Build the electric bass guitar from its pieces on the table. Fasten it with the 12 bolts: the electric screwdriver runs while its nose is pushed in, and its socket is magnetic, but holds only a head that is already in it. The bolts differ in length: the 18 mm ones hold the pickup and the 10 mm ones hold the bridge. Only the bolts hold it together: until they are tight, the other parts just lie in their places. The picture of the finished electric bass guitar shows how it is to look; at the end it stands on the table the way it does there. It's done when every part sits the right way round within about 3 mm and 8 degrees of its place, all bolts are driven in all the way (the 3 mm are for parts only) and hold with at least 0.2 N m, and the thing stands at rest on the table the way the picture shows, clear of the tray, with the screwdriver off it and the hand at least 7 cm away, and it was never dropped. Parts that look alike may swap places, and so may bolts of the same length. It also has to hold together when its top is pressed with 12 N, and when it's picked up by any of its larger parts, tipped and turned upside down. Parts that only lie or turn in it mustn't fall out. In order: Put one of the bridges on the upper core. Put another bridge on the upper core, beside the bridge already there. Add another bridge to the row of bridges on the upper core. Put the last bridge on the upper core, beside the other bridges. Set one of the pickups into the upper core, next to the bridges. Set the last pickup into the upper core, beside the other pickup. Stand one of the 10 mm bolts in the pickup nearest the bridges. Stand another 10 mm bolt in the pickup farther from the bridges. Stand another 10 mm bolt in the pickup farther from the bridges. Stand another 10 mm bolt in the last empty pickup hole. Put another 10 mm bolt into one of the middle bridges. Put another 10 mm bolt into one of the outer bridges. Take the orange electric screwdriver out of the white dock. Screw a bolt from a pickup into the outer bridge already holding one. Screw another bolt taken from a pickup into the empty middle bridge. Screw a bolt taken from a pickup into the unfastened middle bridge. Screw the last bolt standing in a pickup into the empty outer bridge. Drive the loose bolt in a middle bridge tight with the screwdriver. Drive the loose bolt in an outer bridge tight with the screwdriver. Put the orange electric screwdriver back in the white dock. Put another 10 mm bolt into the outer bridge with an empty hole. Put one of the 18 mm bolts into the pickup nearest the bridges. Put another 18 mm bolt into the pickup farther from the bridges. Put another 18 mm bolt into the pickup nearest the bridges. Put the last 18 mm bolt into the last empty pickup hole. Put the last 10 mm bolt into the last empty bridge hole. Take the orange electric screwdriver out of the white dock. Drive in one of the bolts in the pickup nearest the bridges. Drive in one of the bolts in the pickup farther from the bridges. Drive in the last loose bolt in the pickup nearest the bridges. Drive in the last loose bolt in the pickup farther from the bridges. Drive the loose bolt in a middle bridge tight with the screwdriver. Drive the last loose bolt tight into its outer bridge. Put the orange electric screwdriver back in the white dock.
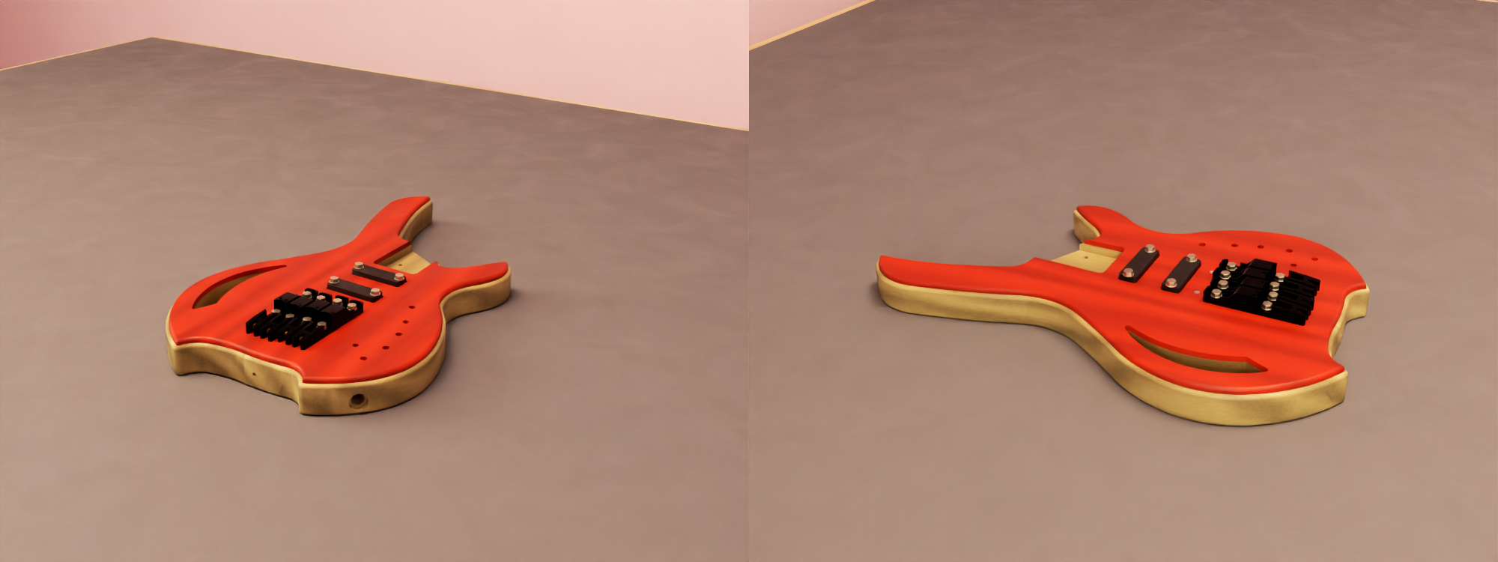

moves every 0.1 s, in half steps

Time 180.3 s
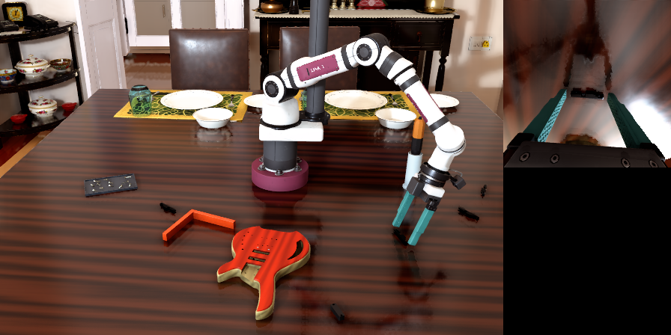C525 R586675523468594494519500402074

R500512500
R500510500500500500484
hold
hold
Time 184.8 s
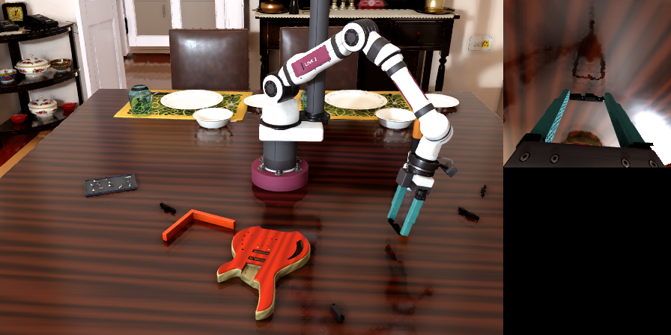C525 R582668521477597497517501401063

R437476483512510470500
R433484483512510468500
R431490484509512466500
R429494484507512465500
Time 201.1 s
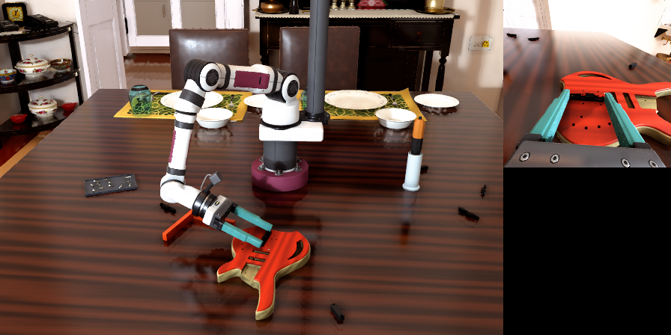C525 R504670513589533468465502406063

R499504496
hold
hold
hold
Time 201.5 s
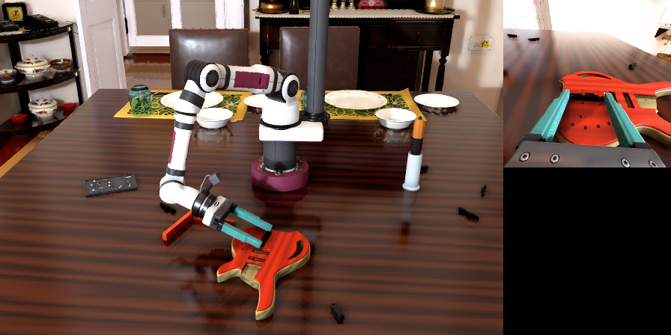C525 R504670512589533468466502406063

hold
hold
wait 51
R500504500500500500514
R500504500500500500511
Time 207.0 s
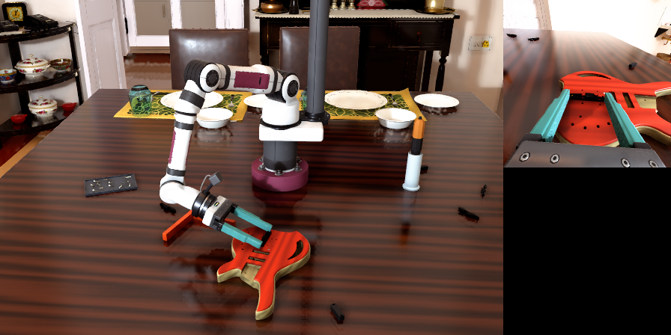C525 R504670512589533468466502406063

hold
hold
hold
R502502500
hold
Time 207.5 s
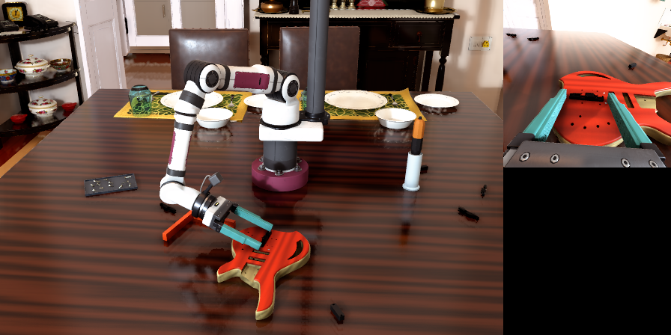C525 R504670512589533468466502406074

hold
R500502500
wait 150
R500500500
R500492500
R502478500
R502460500
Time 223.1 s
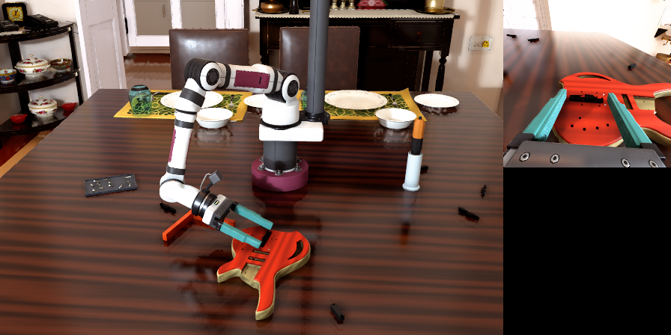C525 R504668512589533468466502406074

R504444499498498500500
R508426501496494503500
R517412504494490503500
R527406508490484503500
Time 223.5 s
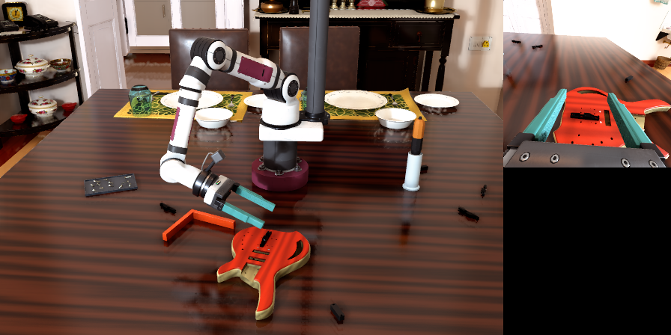C525 R506656512589534470468500405074

R542406510488478504500
R555416518485474506500
R564426525481470507500
R571440532481468509500
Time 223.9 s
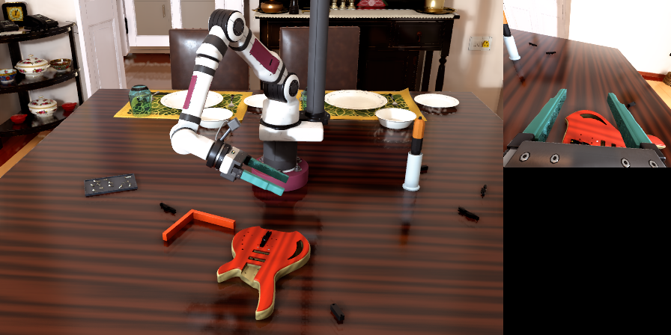C525 R515637515591537480482490402074

R574454538481466509500
R576464540479466509500
R577472542479468509500
R576480540479468509500
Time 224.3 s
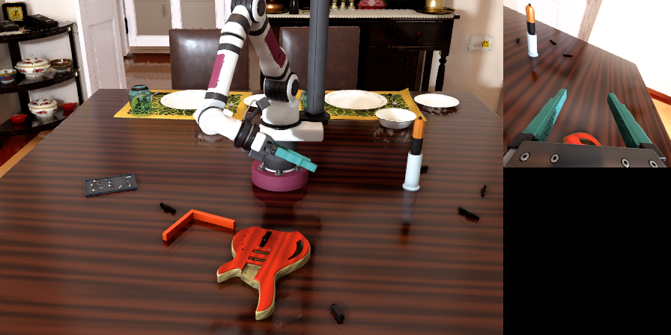C525 R533628524590543496509473404074

R574486538479468509500
R574490534479468511500
R571496530479468511500
R571500528479470511500
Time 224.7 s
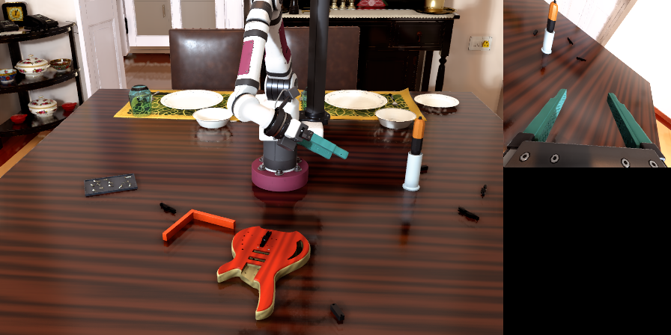C525 R546625530586550507530462412074

R571502528479470511500
R568502525479470511500
R568502523479468509500
R568502523479470509500
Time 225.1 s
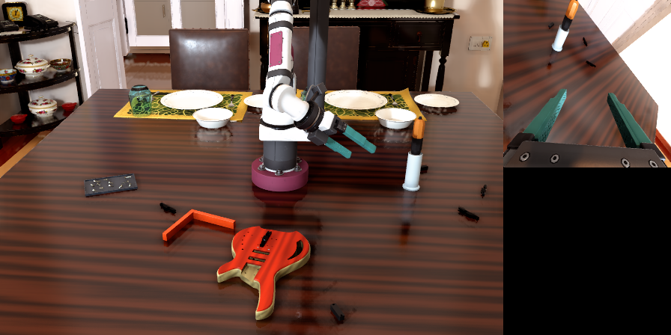C525 R563626536577560519554453430074

R568504525479470511500
R568504527479470511500
R566502527479470509500
R564502527479470509500
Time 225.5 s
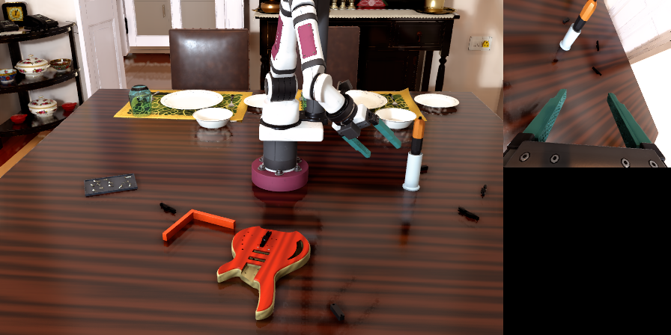C525 R577627541567570525571450451074

R562502527479468509500
R563502529477468509500
R563502531477470507500
R563502533479470505500
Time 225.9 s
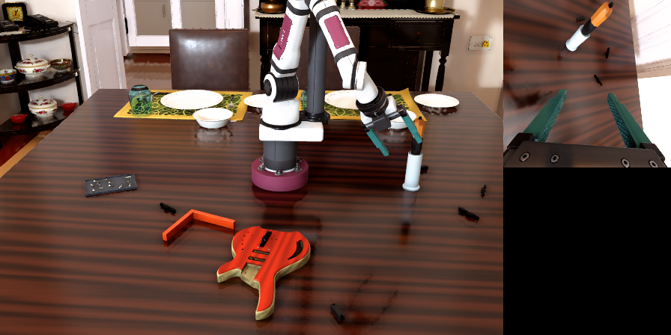C525 R590627547555579527583450476074

R563502533479470505500
R564502535477470505500
R564502537477470505500
R564502537476470503500
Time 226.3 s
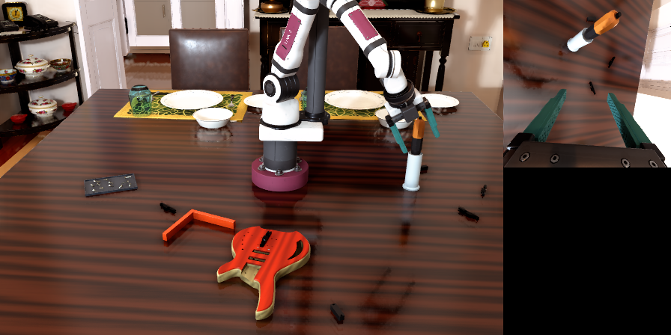C525 R603628555545586525588452503074

R566502537476470501500
R568502537476470501500
R568502535476472501500
R570502535474472502500
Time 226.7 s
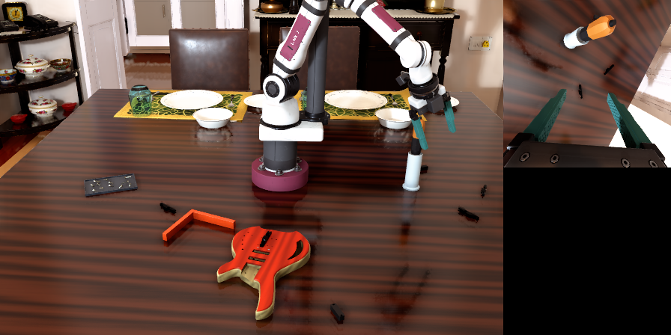C525 R617628562538591518586458530074

R572506534474472502500
R576510534474472500500
R577516533474472500500
R577522533474472502500
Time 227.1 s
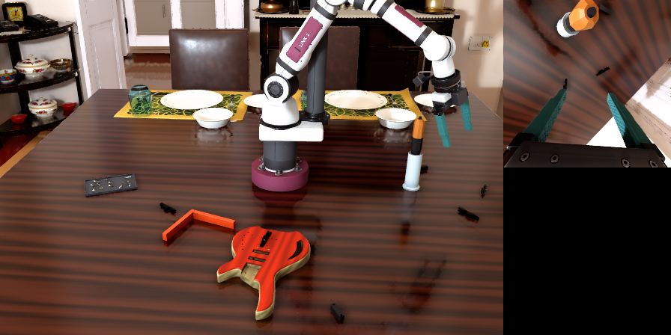C525 R633630569534594508578468554074

R577528531474472502500
R575536530472472502500
R573544530472472504500
R569558531474472504500
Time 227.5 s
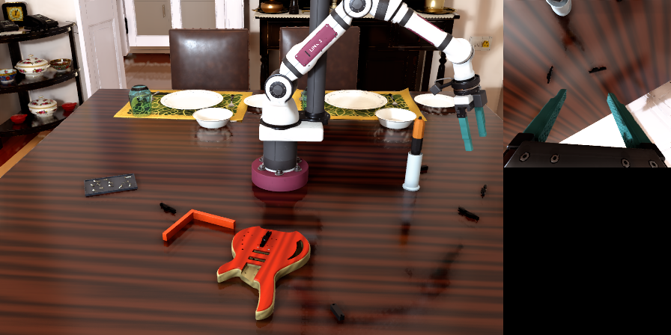C525 R646636575530595497568481571074

R561572532476472501500
R547582530480476501500
R534586525484480500500
R523582519488486500500
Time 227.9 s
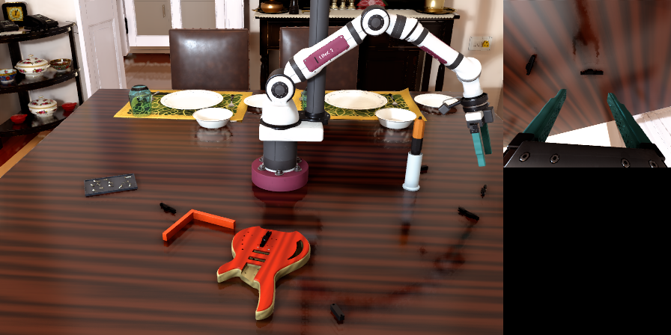C525 R658654582528595487553496585074

R514576514492490499500
R509564509496494499500
R505552505498496498500
R502538502
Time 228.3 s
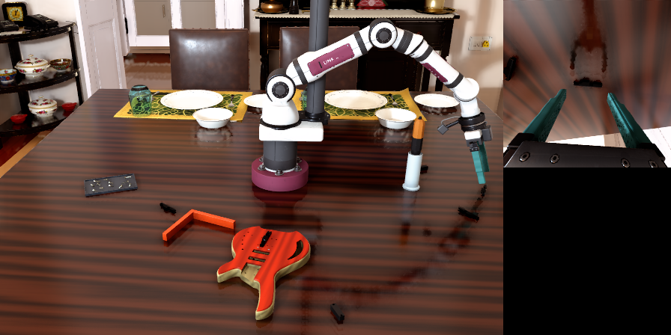C525 R660666584529594484549499587074

R500528500500498500500
R500516500
hold
hold
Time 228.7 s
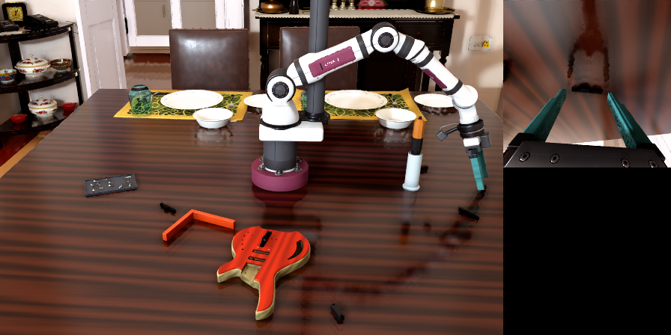C525 R660671584529594485548500588074

hold
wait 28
R500504500
R500508500
R500514500
